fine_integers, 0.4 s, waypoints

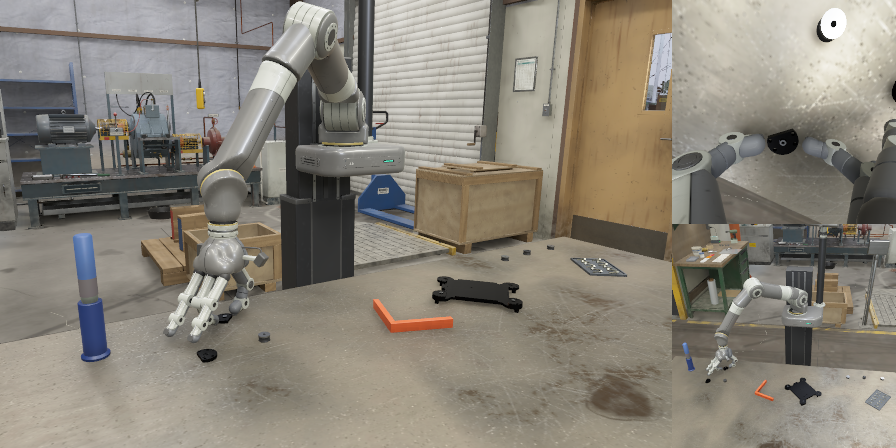R 383 -481 6, 2 -4 -100, 55 -83 5, 44, tips 0 -35 158, 30 125 157, 0 33 160, -30 123 159. Base. Camera 1325 -763 426, -84 49 -22, 50 86 0
38258,-48118,645,29635,8947,189,4450,0,-3490,15774,3034,12467,15686,0,3290,16024,-3034,12280,15875,0,0,0

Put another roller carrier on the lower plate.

38201,-48121,688,29622,8943,200,3177,0,-2790,15775,3034,12439,15677,0,2340,16024,-3034,12526,15636,0,0,0
